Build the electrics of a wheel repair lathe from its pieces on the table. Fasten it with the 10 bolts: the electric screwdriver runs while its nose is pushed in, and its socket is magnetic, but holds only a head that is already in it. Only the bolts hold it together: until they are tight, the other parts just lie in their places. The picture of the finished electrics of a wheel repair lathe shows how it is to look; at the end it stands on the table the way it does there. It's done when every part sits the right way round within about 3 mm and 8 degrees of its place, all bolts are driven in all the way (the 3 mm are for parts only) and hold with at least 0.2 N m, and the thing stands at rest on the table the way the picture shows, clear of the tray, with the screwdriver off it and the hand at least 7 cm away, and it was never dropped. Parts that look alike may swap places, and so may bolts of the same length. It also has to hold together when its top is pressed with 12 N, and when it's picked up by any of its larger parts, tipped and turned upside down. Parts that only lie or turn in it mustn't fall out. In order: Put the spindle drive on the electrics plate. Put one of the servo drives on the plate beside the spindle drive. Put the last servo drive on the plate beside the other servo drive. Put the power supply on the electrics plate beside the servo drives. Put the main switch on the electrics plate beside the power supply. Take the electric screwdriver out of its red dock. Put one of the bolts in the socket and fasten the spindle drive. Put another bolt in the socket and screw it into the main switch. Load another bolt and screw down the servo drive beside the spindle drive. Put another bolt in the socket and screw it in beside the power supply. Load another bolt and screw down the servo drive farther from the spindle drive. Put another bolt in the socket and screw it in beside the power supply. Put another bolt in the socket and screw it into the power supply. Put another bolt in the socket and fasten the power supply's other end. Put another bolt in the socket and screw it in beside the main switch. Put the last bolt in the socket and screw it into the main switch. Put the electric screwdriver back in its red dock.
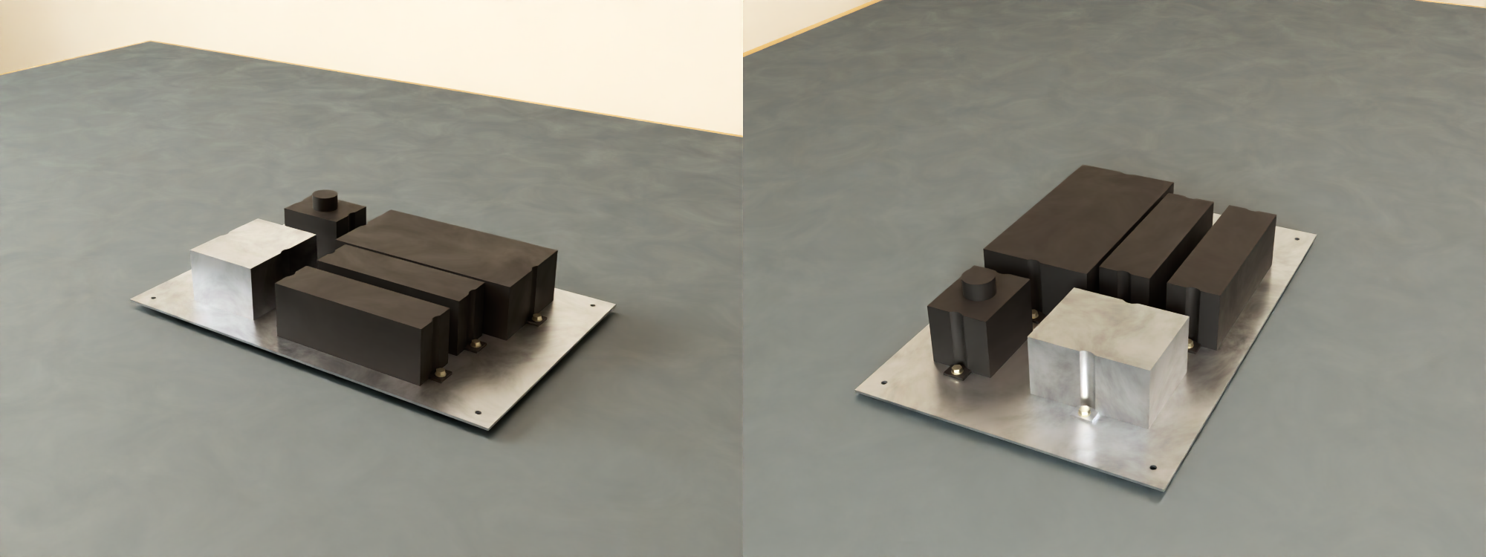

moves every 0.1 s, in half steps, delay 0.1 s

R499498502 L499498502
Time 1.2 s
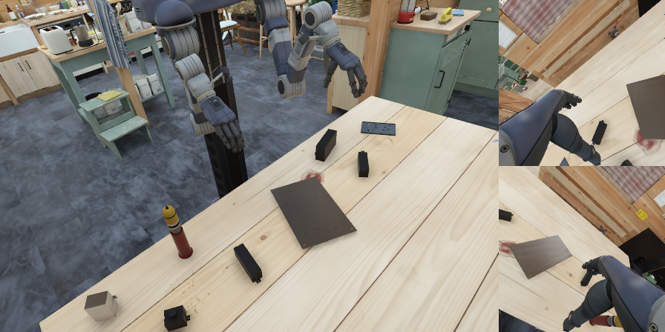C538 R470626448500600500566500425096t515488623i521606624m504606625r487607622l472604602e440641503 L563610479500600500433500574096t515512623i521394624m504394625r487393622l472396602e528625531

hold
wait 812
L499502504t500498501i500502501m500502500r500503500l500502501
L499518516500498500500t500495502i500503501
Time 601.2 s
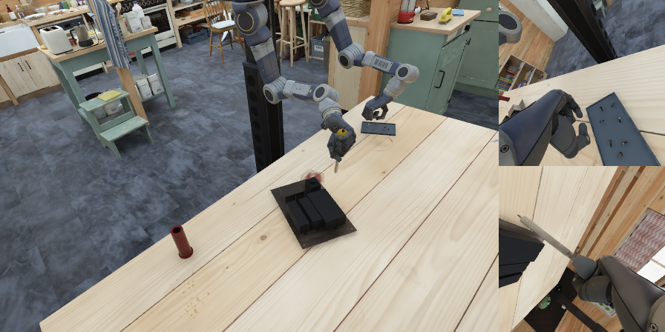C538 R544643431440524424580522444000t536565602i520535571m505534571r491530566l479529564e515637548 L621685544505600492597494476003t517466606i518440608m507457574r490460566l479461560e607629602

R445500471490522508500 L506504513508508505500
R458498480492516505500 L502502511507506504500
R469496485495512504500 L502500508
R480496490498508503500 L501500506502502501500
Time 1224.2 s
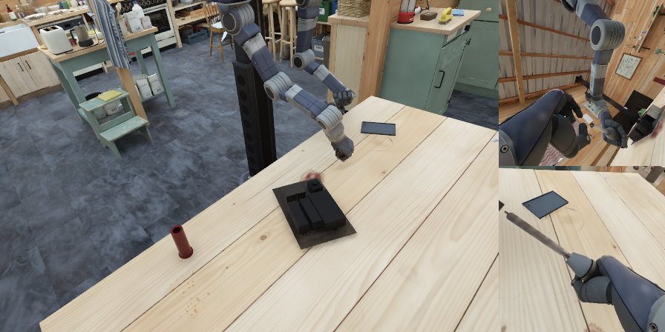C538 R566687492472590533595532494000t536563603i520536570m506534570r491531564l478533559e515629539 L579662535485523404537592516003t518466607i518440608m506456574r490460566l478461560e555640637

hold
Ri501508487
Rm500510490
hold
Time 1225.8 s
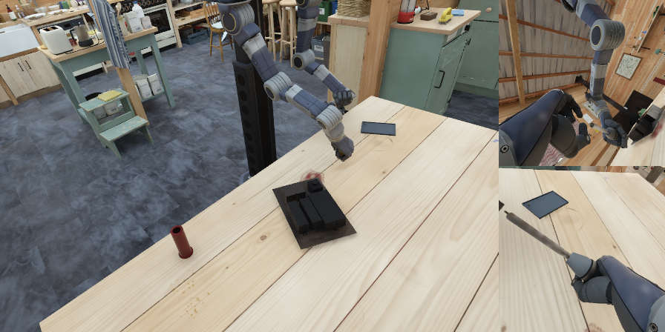C538 R566687492472590533595532494000t536563603i520535570m505534570r491531564l478533559e515629539 L579662535485523404537592516003t518466607i518440608m506456574r490460566l478461560e555640637

Rm500510491
Rr500509484
hold
hold
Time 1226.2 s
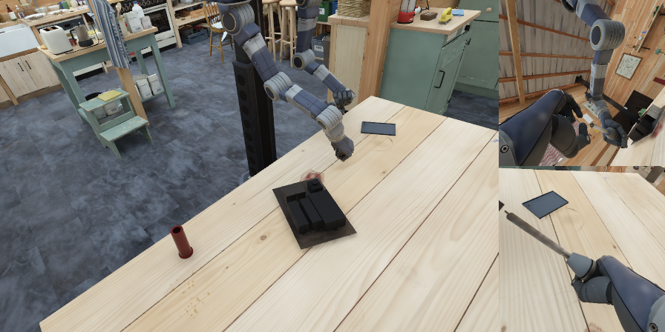C538 R566687492472590533595532494000t536563603i520536570m505534570r491531564l477533558e515629539 L579662535485523404537592516003t518466607i518440608m506456574r490460566l478461560e555640637

hold
hold
hold
Rl501509496
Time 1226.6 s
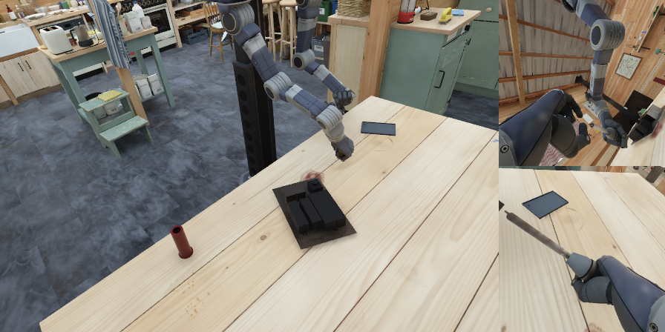C538 R566687492472590533595532494000t536563603i520536570m505534570r491531564l477533558e515629539 L579662535485523404537592516003t518466607i518440608m506456574r490460566l478461560e555640637

hold
Rm501510490
hold
hold
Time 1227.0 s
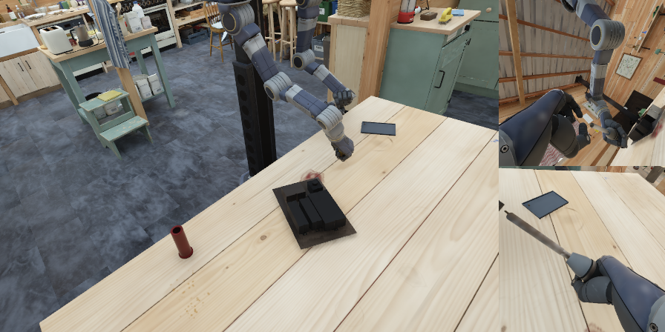C538 R566687492472590533595532494000t536563603i520536570m506534570r491531564l477533559e515629539 L579662535485523404537592516003t518466607i518440608m506456574r490460566l478461560e555640637

hold
hold
Rm500510490
hold
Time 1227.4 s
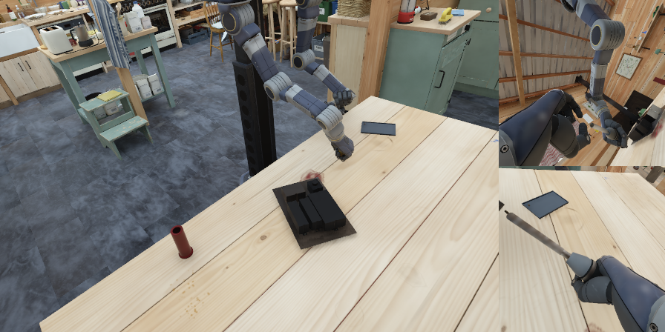C538 R566687492472590533595532494000t536563603i520536570m506534570r491531564l477533559e515629539 L579662535485523404537592516003t518466607i518440608m506456574r490460566l478461560e555640637

hold
hold
Rm499510490
Rl501509495
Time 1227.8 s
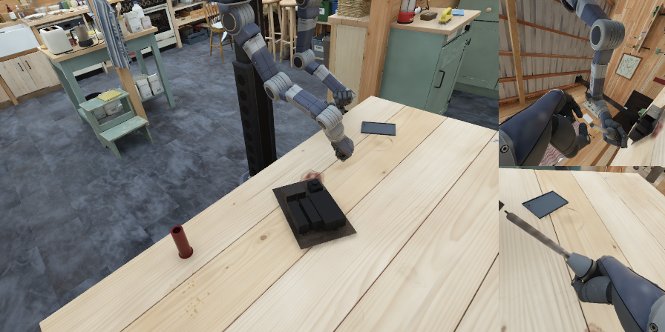C538 R566687492472590533595532494000t536563603i520536570m506534570r491531564l477533559e515629539 L579662535485523404537592516003t518466607i518440608m506456574r490460566l478461560e555640637

hold
hold
hold
hold
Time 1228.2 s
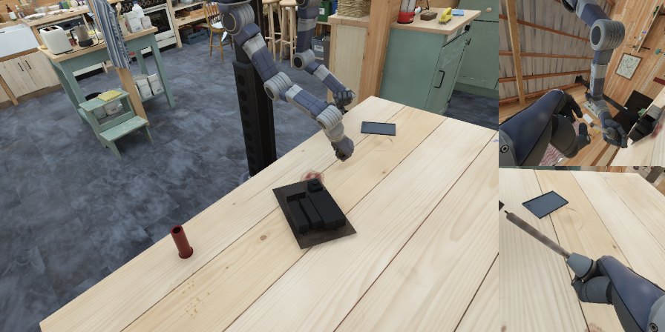C538 R566687492472590533595532494000t536563603i520535570m505534570r491531564l477533559e515629539 L579662535485523404537592516003t518466607i518440608m506456574r490460566l478461560e555640637

Ri501508487
hold
hold
hold
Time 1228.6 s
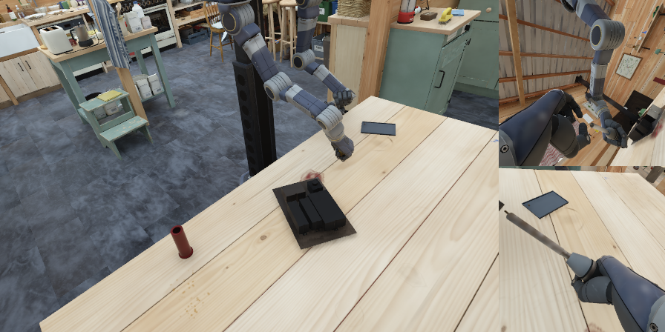C538 R566687492472590533595532494000t536563603i520535570m505534570r491531564l477533559e515629539 L579662535485523404537592516003t518466607i518440608m506456574r490460566l478461560e555640637

hold
Rm500510491
hold
hold
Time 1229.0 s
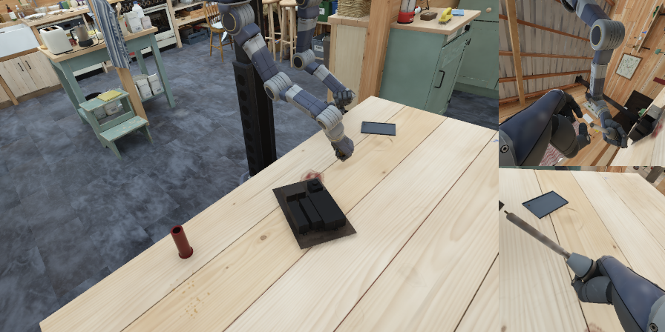C538 R566687492472590533595532494000t536563603i520536570m505534570r491531564l477533559e515629539 L579662535485523404537592516003t518466607i518440608m506456574r490460566l478461560e555640637

hold
hold
hold
Rm501510490
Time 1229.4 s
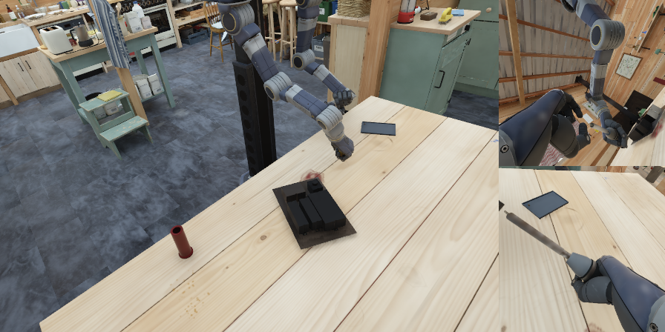C538 R566687492472590533595532494000t536563603i520536570m505534570r491531564l477533559e515629539 L579662535485523404537592516003t518466607i518440608m506456574r490460566l478461560e555640637

hold
hold
hold
hold
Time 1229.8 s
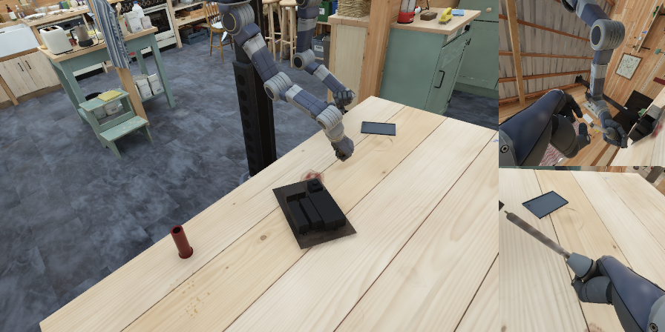C538 R566687492472590533595532494000t536563603i520536570m506534570r491531564l477533559e515629539 L579662535485523404537592516003t518466607i518440608m506456574r490460566l478461560e555640637

Rm500510490
hold
hold
hold
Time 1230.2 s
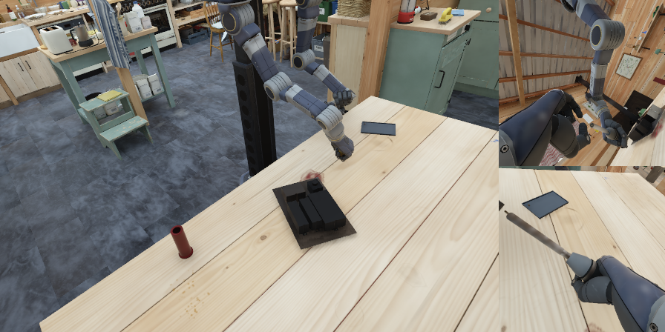C538 R566687492472590533595532494000t536563603i520536570m506534570r491531564l477533559e515629539 L579662535485523404537592516003t518466607i518440608m506456574r490460566l478461560e555640637

hold
Rm499510490
hold
hold
